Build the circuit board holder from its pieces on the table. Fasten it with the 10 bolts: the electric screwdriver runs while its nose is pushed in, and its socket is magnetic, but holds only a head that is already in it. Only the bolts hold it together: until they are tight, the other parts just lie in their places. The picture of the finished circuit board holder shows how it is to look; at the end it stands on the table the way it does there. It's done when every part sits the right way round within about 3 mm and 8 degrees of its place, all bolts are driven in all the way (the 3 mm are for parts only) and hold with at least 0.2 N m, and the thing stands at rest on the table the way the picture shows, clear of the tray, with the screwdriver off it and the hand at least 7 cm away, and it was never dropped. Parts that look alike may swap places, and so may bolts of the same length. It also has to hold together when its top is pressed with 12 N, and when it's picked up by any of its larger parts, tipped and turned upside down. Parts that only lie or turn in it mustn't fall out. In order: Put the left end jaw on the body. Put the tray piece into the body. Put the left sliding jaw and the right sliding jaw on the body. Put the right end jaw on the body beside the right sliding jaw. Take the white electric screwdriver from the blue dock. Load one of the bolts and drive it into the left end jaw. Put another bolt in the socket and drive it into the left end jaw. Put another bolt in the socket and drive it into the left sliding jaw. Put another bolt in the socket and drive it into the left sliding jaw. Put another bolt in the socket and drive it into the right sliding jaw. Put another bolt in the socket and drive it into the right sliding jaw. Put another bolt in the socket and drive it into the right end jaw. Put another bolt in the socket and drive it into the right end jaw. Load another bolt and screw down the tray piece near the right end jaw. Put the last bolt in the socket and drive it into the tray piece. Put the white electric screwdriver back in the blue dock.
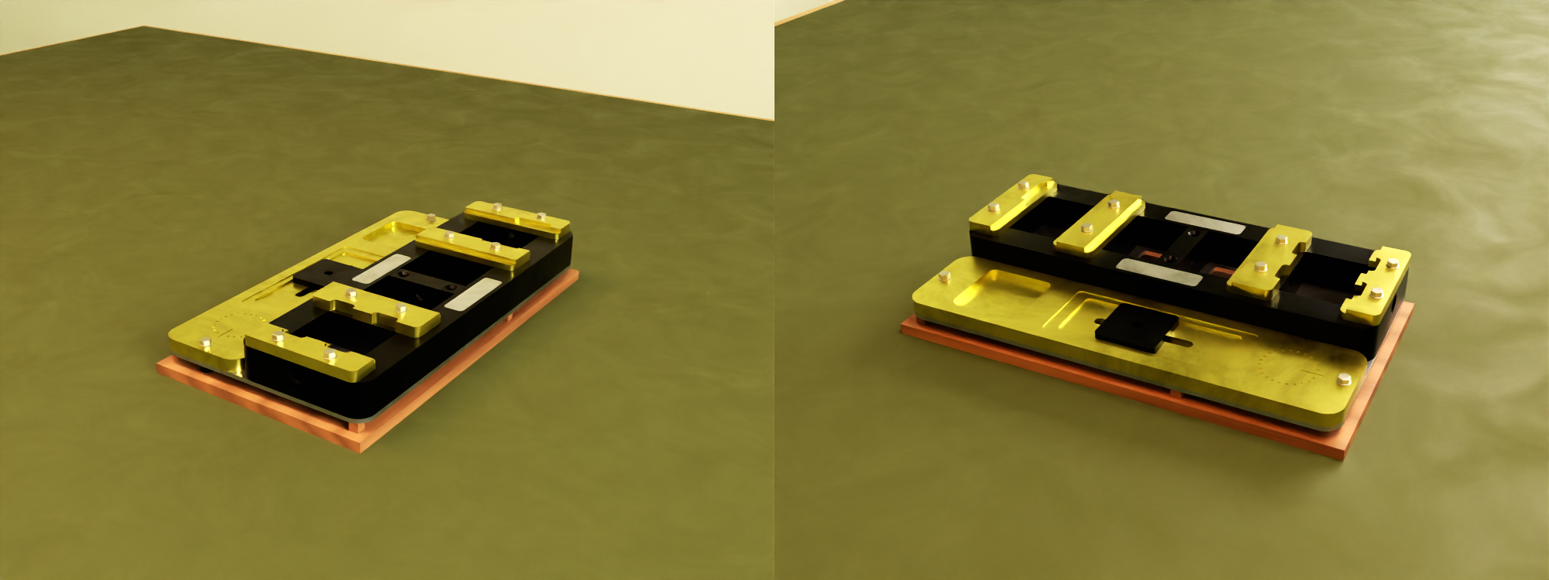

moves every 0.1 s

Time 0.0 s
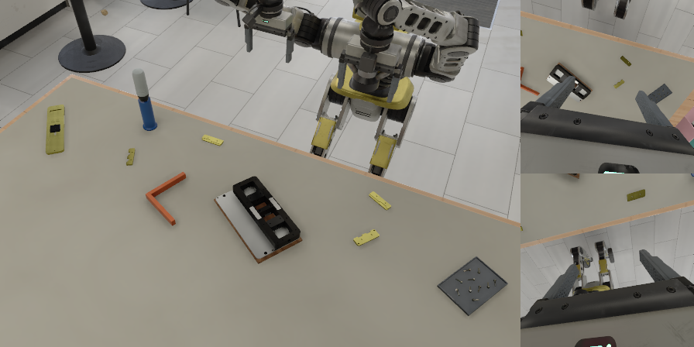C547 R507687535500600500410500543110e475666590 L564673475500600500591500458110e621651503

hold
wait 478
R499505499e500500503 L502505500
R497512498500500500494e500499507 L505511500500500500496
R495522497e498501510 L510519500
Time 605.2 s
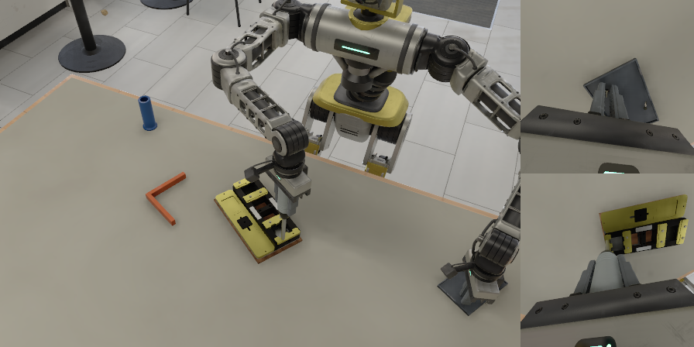C547 R517718424500600500444500583038e483666487 L626759388500600500510500599010e663685446

L506500499
L506500498
L507501498
L506501499
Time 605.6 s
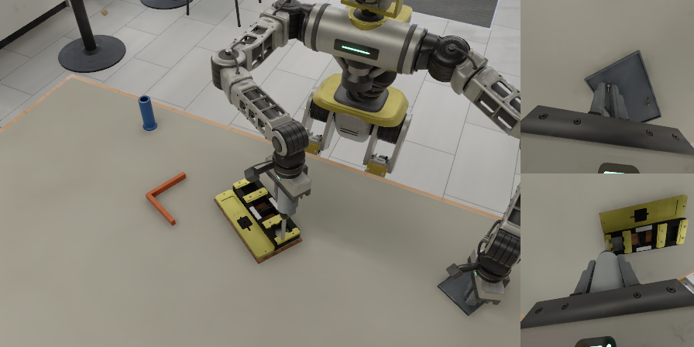C547 R517718424499600500443500582038e483666487 L629759387500600500510500599010e664684446

R499508500 L504502499
L502503499
L500503500
hold
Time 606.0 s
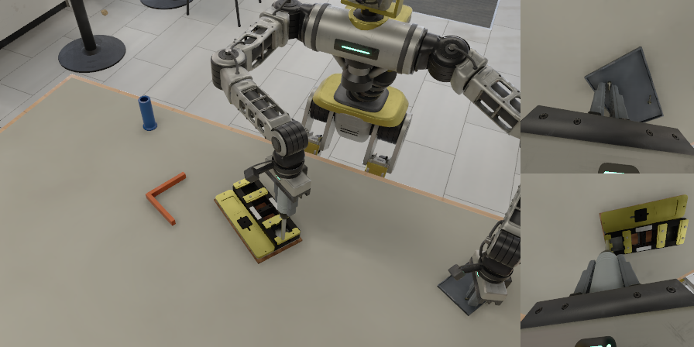C547 R517718424500600500443500582038e483666487 L630759387500600500510500599010e665684447

L499502500501500500490
hold
hold
hold
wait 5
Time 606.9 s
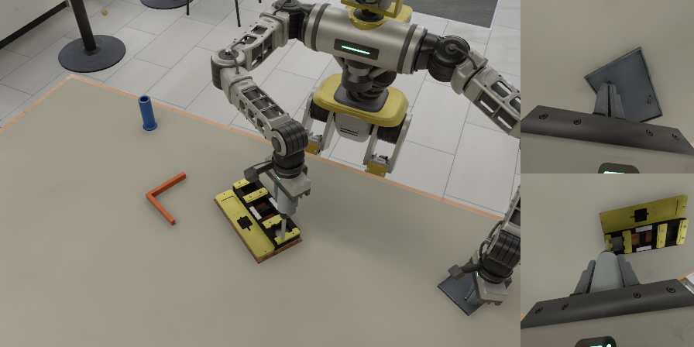C547 R517718424500600500444500583038e483666487 L630759387500600500510500599001e664684446

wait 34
L500501500
L500498500
L499494500
R500508500 L496489501
L491487505502502502500
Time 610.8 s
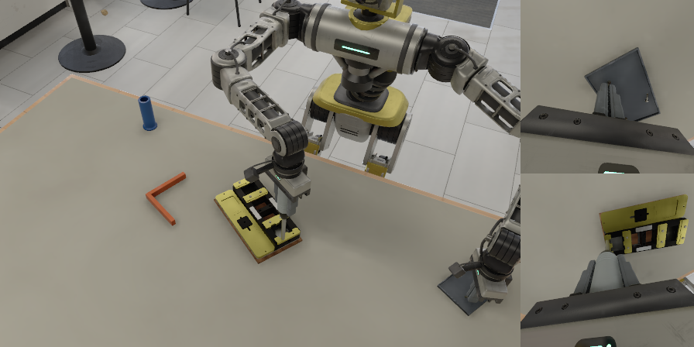C547 R517718424500600500444500583038e483666487 L629757388500600501510499599001e665684447

L483486512505504505500
L473487519508505509500
L465490525511507511500
L458493530513509514500
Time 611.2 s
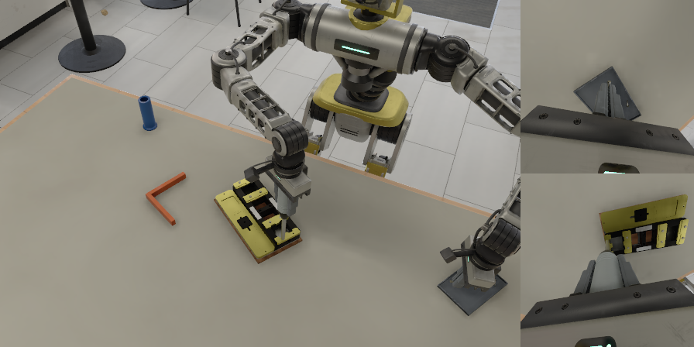C547 R517718424500600500444500583038e483666487 L618751395488599512519491598001e665683447

L454493533513509515500
L453493533513509516500
L453493533512509517500
L454492532511508517500
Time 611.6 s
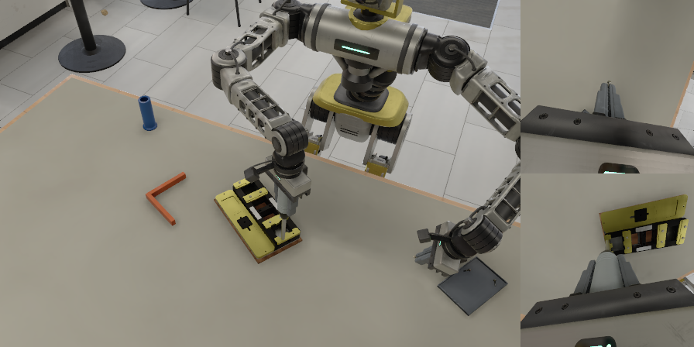C547 R517718424500600500444500583038e483666487 L597748410468589532536480591001e662687445

L455492533511508517500
L454492533511507518500e489511496
L454491532511507518500
L454490531510507519500
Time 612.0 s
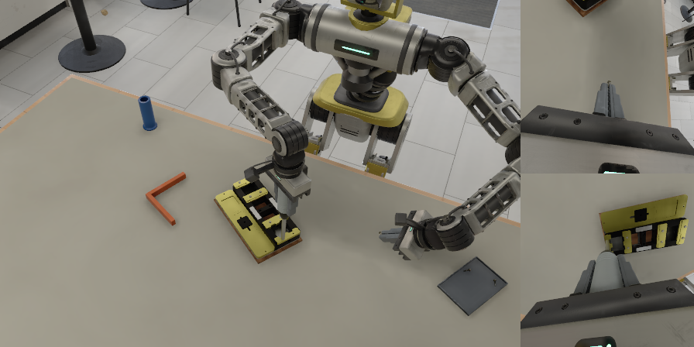C547 R517718424500600500444500583038e483666487 L577744424451572550552478582001e657692443

L454491531510506519500
L455491531509505519500
L456490531509504519500
L456490531509504520500
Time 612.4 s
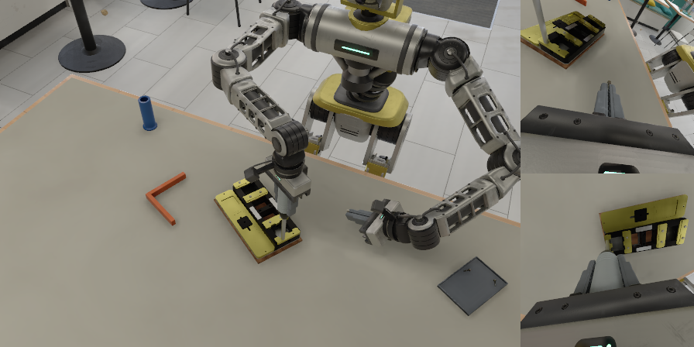C547 R517718424500600500444500583038e483666487 L557739438438547563564484575001e649701443

L456490531508504520500
L459491528508503519500
L465492524507502517500
L473494519505501513500
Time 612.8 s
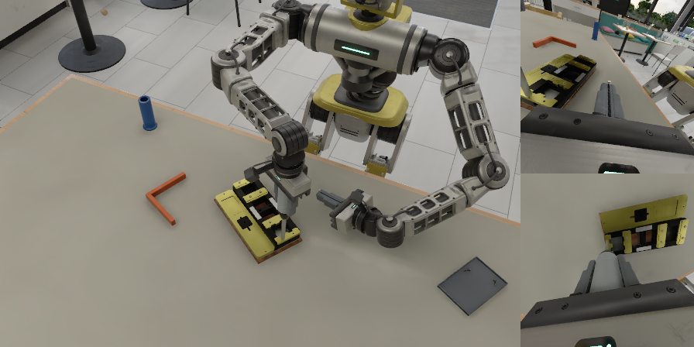C547 R517718424500600500444500583038e483666487 L539735450432521570571496570001e638712446

L481496513503500508500e487509504
L489498507502500505500
hold
hold
